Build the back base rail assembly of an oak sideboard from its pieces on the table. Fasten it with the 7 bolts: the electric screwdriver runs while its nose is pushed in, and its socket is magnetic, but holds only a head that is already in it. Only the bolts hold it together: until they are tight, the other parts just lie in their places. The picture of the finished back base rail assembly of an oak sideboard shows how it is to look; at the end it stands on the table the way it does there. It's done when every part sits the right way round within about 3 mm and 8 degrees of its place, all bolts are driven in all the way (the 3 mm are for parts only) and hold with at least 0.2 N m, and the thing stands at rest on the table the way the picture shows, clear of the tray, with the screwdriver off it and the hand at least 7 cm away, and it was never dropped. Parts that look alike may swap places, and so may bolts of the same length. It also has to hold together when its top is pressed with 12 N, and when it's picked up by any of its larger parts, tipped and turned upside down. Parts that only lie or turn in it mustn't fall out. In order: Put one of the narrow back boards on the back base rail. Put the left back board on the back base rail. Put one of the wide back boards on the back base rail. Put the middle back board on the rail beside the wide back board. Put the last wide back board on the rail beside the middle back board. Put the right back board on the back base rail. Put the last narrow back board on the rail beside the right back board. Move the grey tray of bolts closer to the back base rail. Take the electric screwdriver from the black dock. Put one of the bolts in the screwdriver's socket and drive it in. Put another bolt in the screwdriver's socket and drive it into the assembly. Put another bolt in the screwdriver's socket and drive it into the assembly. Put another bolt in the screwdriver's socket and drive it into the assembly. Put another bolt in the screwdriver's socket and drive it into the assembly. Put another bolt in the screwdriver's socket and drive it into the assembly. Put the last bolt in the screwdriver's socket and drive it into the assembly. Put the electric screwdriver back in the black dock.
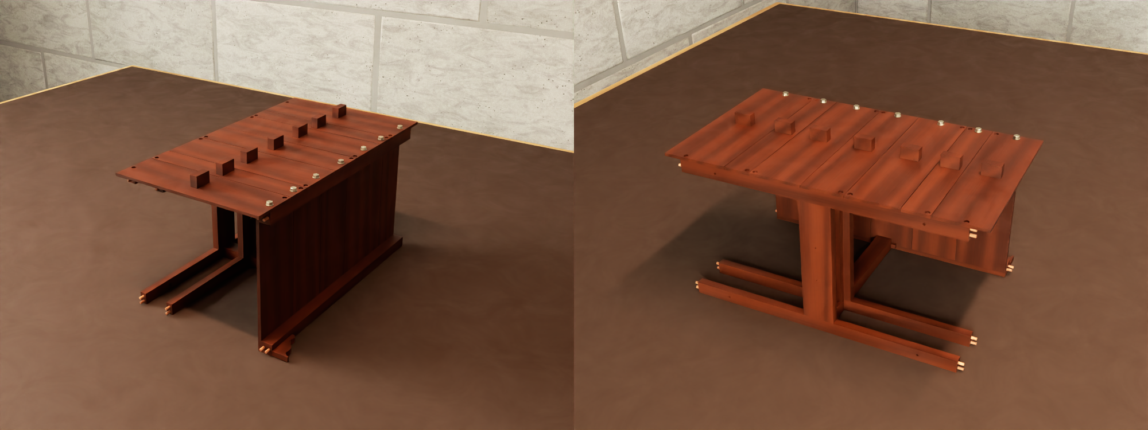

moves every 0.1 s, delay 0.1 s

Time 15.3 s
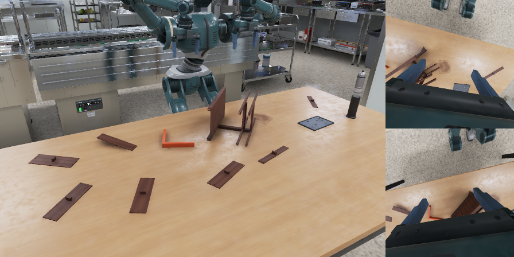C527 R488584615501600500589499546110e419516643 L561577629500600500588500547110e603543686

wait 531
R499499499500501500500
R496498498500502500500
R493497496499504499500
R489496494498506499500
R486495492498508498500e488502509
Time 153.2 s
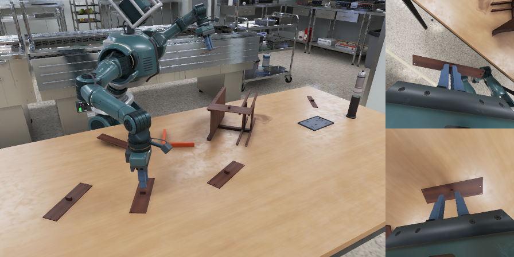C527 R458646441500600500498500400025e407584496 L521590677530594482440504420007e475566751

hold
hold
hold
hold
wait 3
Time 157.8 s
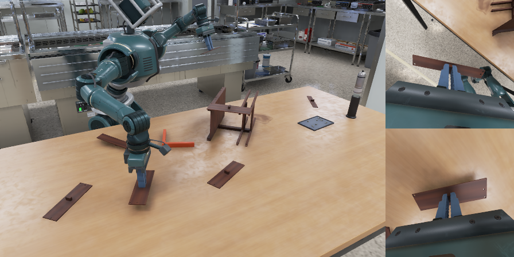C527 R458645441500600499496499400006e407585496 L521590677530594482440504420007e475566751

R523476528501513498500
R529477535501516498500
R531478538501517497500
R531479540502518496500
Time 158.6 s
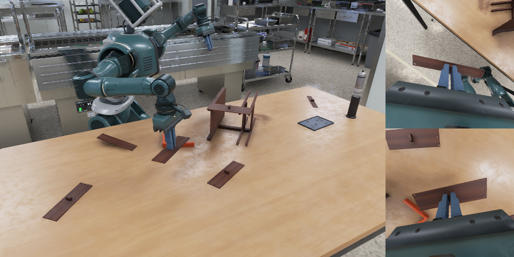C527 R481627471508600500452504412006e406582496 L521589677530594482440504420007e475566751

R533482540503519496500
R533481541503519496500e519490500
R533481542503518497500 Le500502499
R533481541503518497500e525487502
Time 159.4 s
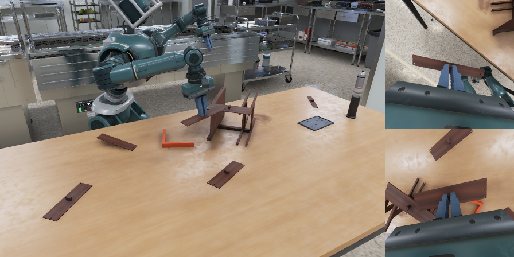C527 R508611505518598501415516449006e424575497 L521590677530594482440504420007e475566751

R533482540504518497500
R533482541504518496500
R533482542505519497500
R533485542505520498500
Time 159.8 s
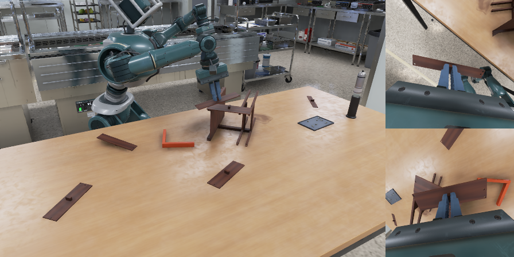C527 R522603523522597501406522474006e438569502 L521590677530594482440504420007e475566751

R533489542505520499500
R531498541505521502500e538487526
R529507539505523506500
R521520530503522511500
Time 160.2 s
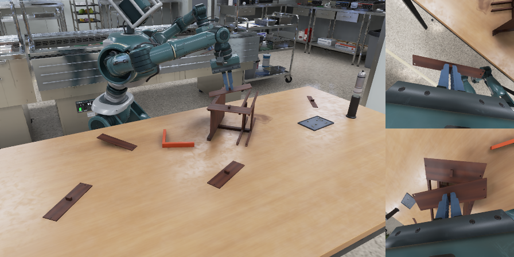C527 R535600540521598501402520505006e453563511 L521590677530594482440504420007e475566751

R512531519501518514500
R504532509500513513500
R500525503500508509500
R498515500500504506500
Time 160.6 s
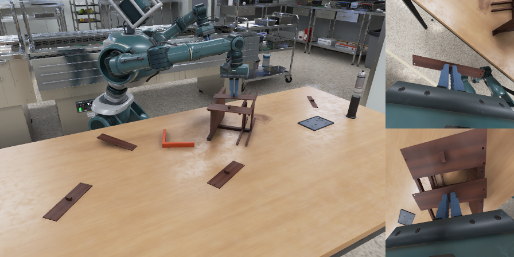C527 R540611548503600500404503529006e467564522 L521590677530594482440504420007e475566751

hold
R500500500
hold
hold
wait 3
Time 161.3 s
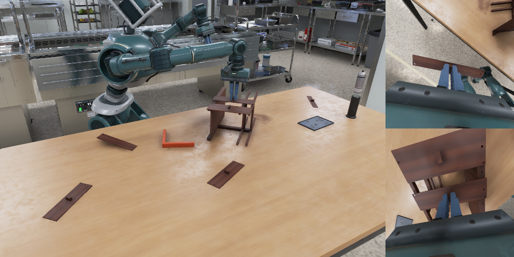C527 R539614548499600500405499531006e469566524 L521590677530594482440504420007e475567751

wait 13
R500501501
R500502501
R500503500
R500503499
R500503499
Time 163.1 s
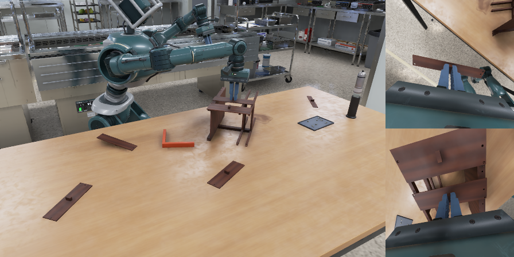C527 R539615548499600500405499531006e469566524 L521590677530594482440504420007e475567751

R500503500
hold
R500503500
hold
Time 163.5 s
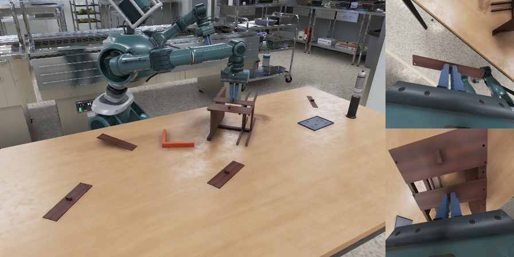C527 R539616548500600500405500531006e469566523 L521590677530594482440504420007e475567751

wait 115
R500502500
R500501500500500500519
hold
R500500500
hold
hold
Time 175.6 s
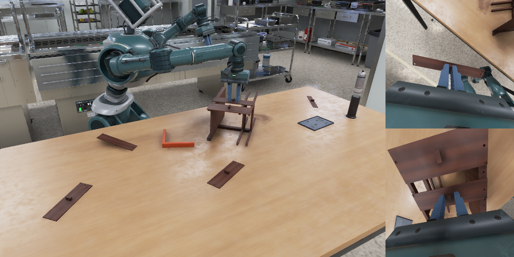C527 R539616548500600500405500531025e469567523 L521590677530594482440504420007e475567751

R500494500
R500486500
R497481501500499499500
R492480500500496498500
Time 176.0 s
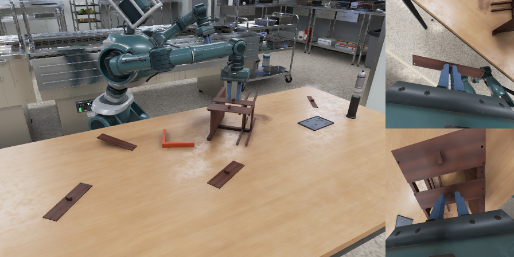C527 R539613548500600500405500531025e469565524 L521590677530594482440504420007e475567751

R480479499500491496500
R466478499500485493500
R457477500500481490500
R453479500499479489500
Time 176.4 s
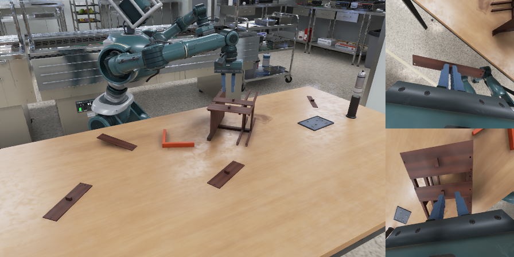C527 R531604548506600500402506518025e461562517 L521590677530594482440504420007e475567751

R451480500498478489500
R450481499497478489500e449504474
R451482499497479489500
R453483500496480489500
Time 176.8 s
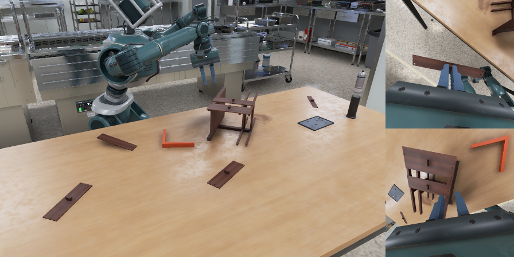C527 R511596547523597502403523487025e440563504 L521590677530594482440504420007e475566751

R461487500496483491500
R473492499497488495500
R486496499499494498500
R495498500500498499500
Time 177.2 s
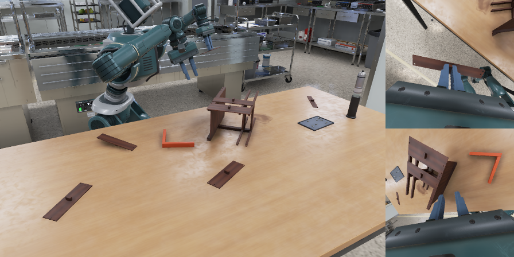C527 R495590547535594503413534464025e424567499 L521590677530594482440504420007e475566751

hold
hold
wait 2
B500499495
B499497482
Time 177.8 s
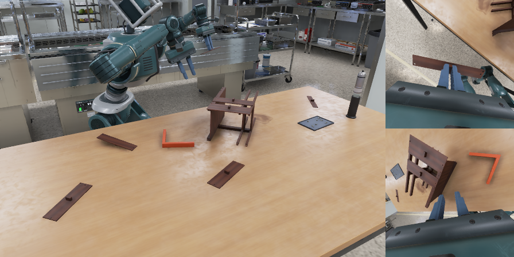C527 R494589547536593504414535462025e423568498 L521590677530594482440504420007e475566751

B498493465
B497490450
B496488440
B496487432
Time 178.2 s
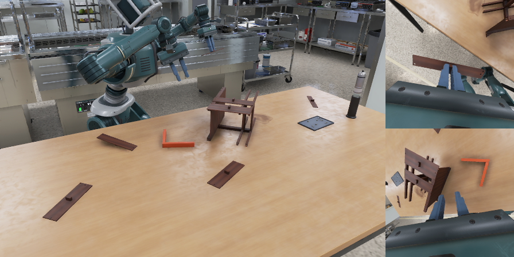C527 R485589538536593501411535470025e410568496 L523590665528594480433504426007e484566742

B496487429
B496487428
B496488434
B496489443
